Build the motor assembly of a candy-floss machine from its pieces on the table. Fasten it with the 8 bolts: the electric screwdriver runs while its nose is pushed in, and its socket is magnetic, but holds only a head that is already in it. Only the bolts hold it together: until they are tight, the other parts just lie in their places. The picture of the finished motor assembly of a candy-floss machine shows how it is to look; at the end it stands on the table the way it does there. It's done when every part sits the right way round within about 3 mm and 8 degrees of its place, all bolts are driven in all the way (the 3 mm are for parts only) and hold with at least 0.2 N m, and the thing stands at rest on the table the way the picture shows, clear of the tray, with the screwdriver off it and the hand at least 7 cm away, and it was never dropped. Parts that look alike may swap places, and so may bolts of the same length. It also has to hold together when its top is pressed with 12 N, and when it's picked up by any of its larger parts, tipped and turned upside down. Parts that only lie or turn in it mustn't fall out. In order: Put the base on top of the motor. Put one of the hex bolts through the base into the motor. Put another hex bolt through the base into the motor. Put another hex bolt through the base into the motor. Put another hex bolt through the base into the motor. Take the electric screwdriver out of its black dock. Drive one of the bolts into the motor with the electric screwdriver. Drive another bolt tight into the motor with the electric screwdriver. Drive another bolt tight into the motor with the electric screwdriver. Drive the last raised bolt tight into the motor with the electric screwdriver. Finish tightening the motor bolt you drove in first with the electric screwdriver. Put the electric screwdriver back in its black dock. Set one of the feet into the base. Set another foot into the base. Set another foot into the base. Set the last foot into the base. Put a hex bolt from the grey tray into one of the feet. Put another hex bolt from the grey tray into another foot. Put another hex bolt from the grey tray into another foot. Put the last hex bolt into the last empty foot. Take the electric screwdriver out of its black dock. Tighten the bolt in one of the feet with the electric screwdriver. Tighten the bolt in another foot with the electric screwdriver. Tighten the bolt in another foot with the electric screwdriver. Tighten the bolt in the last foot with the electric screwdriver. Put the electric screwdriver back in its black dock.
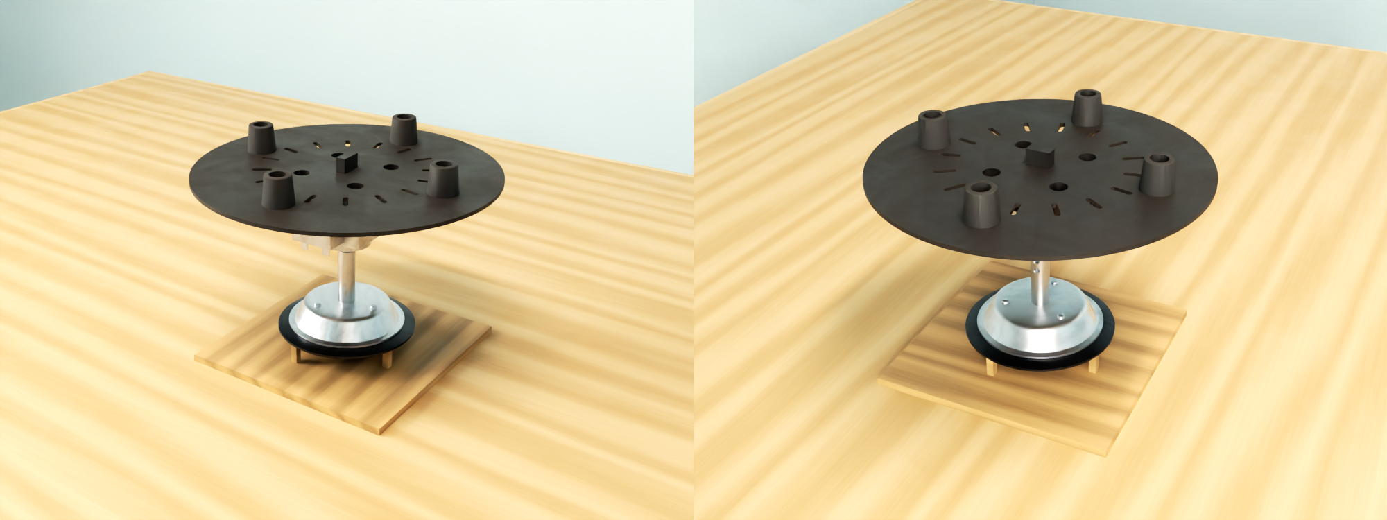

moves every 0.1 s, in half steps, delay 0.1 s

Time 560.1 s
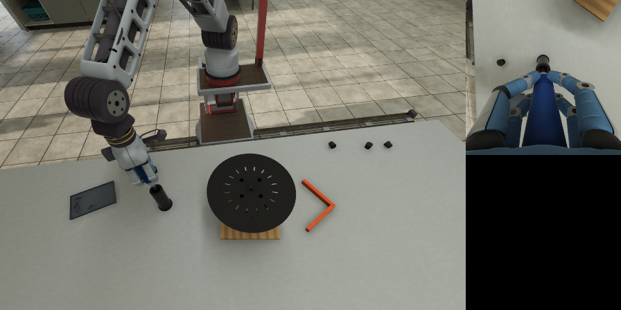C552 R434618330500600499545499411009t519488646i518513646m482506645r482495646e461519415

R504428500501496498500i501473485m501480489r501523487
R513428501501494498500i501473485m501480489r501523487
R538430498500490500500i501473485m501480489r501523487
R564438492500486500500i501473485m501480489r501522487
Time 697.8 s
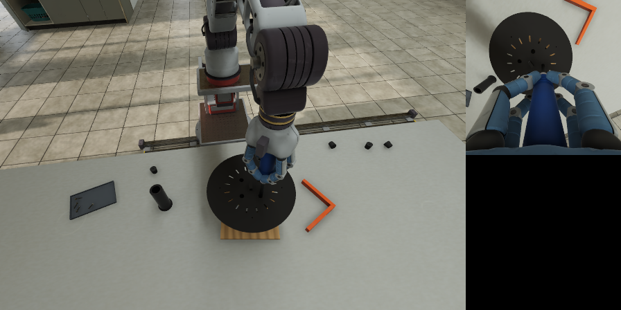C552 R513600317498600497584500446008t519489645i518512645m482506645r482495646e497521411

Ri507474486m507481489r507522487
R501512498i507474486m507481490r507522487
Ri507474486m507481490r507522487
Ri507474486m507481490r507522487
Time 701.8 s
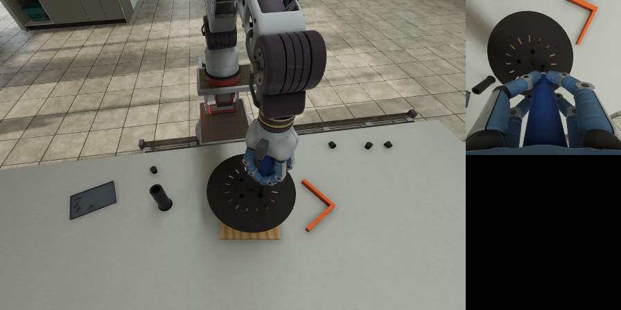C552 R513601317498600497584500446007t519489645i518512645m482506645r482495646e497521410

Ri507474486m507481490r507522487
Ri507474486m507481490r507522487
Ri507474486m507481490r507522487
Rt497517491i507474486m507481490r507522487
Ri507474486m507481490r507522487
Ri507474486m507481490r507522487
Ri507474486m507481490r507522487
Ri507474486m507481489r507522487
Ri507474486m507481489r507522487
Ri507474486m507481490r507522487
Ri507474486m507481490r507522487
Ri507474486m507481490r507522487
Ri507474486m507481490r507522487
Ri507474486m507481490r507522487
Ri507474486m507481490r507522487
Ri507474486m507481490r507522487
Ri507474486m507481490r507522487
Ri507474486m507481490r507522487
Ri507474486m507481490r507522487
Ri507474486m507481490r507522487
Ri507474486m507481490r507522487
Ri507474486m507481490r507522487
Ri507474486m507481490r507522487
Ri507474486m507481490r507522487
Ri507474486m507481490r507522487
Ri507474486m507481490r507522487
Ri507474486m507481490r507522487
Ri507474486m507481490r507522487
Ri507474486m507481490r507522487
Ri507474486m507481490r507522487
Ri507474486m507481490r507522487
Ri507474486m507481490r507522487
Ri507474486m507481490r507522487
Ri507474486m507481490r507522487
Ri507474486m507481490r507522487
Ri507474486m507481490r507522487
Ri507474486m507481490r507522487
Ri507474486m507481490r507522487
Ri507474486m507481490r507522487
Ri507474486m507481490r507522487
Ri507474486m507481490r507522487
Ri507474486m507481490r507522487
R500510500i507474486m507481490r507522487
R501496498i507474486m507481490r507522487
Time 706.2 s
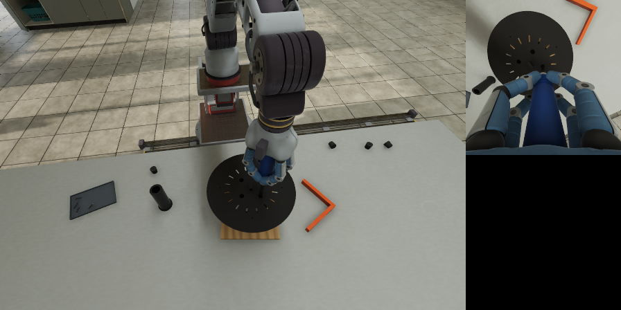C552 R513601317498600497584500446007t519489645i518512645m482506645r482495646e497521410

R501478498i507474486m507481490r507522487
R501464498i507474486m507481489r507522487
R501448503i507474485m507481489r507522487
R501460523499500497500i507474485m507481489r507522487
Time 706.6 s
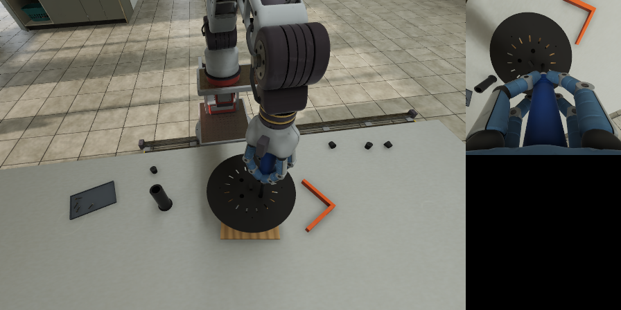C552 R513596317497600497584500446007t519489645i518512645m482506645r482495646e497520411

R501478544i507474485m507481489r507522487
R499494543501500498500i507474485m507481489r507522487
R499506530501500498500i507474485m507481489r507522487
R498508515i507474485m507481489r507522487
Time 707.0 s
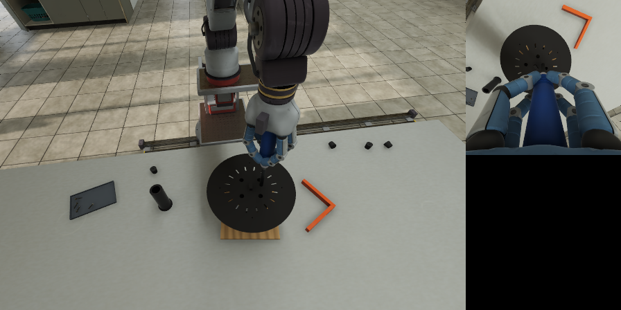C552 R513592324499600497584499446007t519489645i518512645m482506645r482495646e496514418

R499500506i507474485m507481489r507522487
Ri507474485m507481489r507522487
Ri507474485m507481489r507522487
Ri507474485m507481489r507522487
Ri507474485m507481489r507522487
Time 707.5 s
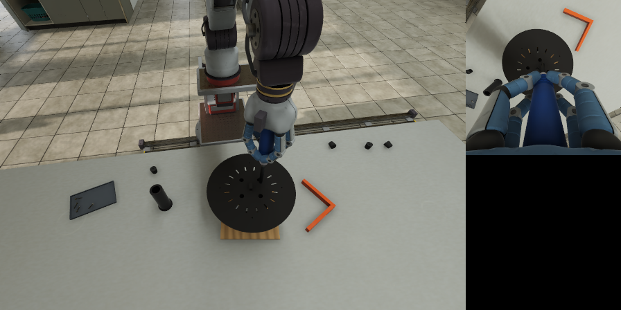C552 R513593326499600497584499445007t519489645i518512645m482506645r482495646e496513419

Ri507474485m507481489r507522487
Ri507474485m507481489r507522487
Ri507474485m507481489r507522487
Ri507474485m507481489r507522487
Ri507474485m507481489r507522487
Ri507474485m507481489r507522487
Ri507474485m507481489r507522487
Ri507474485m507481489r507522487
Ri507474485m507481489r507522487
Ri507474485m507481489r507522487
Ri507474485m507481489r507522487
Ri507474485m507481489r507522487
Ri507474485m507481489r507522487
Ri507474485m507481489r507522487
Ri507474485m507481489r507522487
Ri507474485m507481489r507522487
Ri507474485m507481489r507522487
Ri507474485m507481489r507522487
Ri507474485m507481489r507522487
Ri507474485m507481489r507522487
Ri507474485m507481489r507522487
Ri507474485m507481489r507522487
Ri507474485m507481489r507521487
Ri507474485m507481489r507521487
Ri507474485m507481489r507521487
Ri507474485m507481489r507522487
Ri507474485m507481489r507521487
Ri507474485m507481489r507521487
Ri507474485m507481489r507521487
Ri507474485m507481489r507521487
Ri507474485m507481489r507521487
Ri507474485m507481489r507521487
Ri507474485m507481489r507521488
Ri507474485m507481489r507521488
Ri507474485m507481489r507521488
Ri507474485m507481489r507521488
Ri507474485m507481489r507521488
Ri507474485m507481489r507521488
Ri507474485m507481489r507521488
Ri507474485m507481489r507521488
Ri507474485m507481489r507521488
Ri507474485m507481489r507521488
Ri507474485m507481489r507521488
Ri507474485m507481489r507521488
Ri507474485m507481489r507521488
Ri507474485m507481489r507521488
Ri507474485m507481489r507521488
Ri507474485m507481489r507521488
Ri507474485m507481489r507521488
Ri507474485m507481489r507521488
Ri507474485m507481489r507521488
Ri507474485m507481489r507521488
Ri507474485m507481489r507521488
Ri507474485m507481489r507521488
Ri507474485m507481489r507521488
Ri507474485m507481489r507521488
Ri507474485m507481489r507521488
Ri507474485m507481489r507521488
Ri507474485m507481489r507521488
Ri507474485m507481489r507521488
Ri507474485m507481489r507521488
Ri507474485m507481489r507521488
Ri507474485m507481489r507521488
Ri507474485m507481489r507521488
Ri507474485m507481489r507521488
Ri507474485m507481489r507521488
Ri507474485m507481489r507521488
Ri507474485m507481489r507521488
Ri507474485m507481489r507521488
Ri507474485m507481489r507521488
Ri507474485m507481489r507521488
Ri507474485m507481489r507521488
Ri507474485m507481489r507521488
Ri507474485m507481489r507521488
R501498503i507474485m507481489r507521488
R500502512i507474485m507481489r507521488
R500504521i507474485m507481489r507521488
R498506520499500502500i507473485m507481489r507521488
R499508511i507473485m507481489r507521488
